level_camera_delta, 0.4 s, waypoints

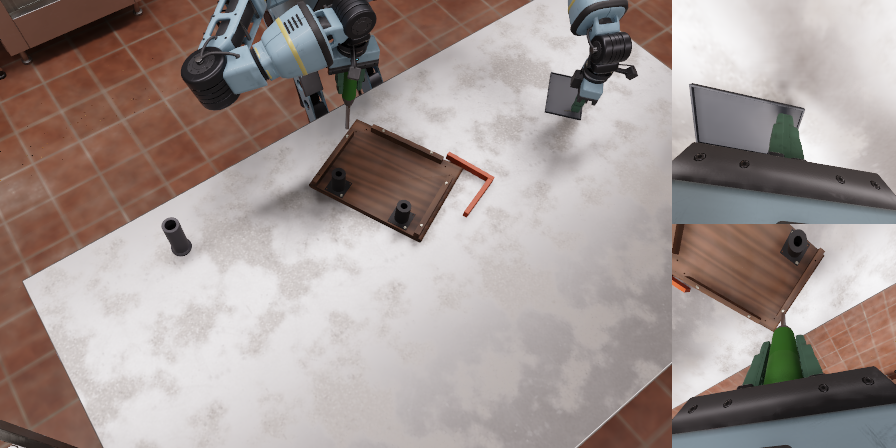R 38 983 901, -2 100 3, -96 -1 -27, 33. L 652 1179 1010, 0 100 0, -28 0 -96, 0. Base. Camera 1961, 1 88 48, 100 -1 0

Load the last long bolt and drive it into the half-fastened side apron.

R500499500500500500467 L500500509500500500501 B500500500
